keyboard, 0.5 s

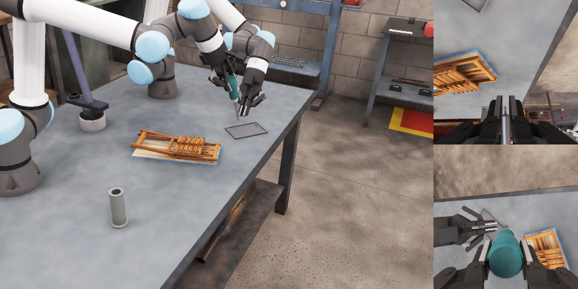R 55 464 1190, 40 86 30, -42 47 -78, 34. L 119 622 1316, -27 77 -58, 90 -2 -44, 8. Camera 772, 2 51 86, 100 -3 0

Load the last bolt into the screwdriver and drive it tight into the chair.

R> a59 r26 w30 k10 q9 j1 x34 L> d25 r3 w53 k1 e28 l25
